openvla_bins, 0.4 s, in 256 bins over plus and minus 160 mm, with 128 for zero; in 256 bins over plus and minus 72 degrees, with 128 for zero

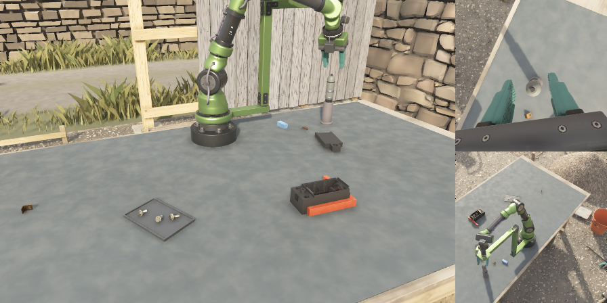R 403 -333 1297, 26 65 72, 84 22 -50, 50. Camera 493, -1 -90 -43

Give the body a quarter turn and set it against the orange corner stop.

111 143 75 120 114 116 218
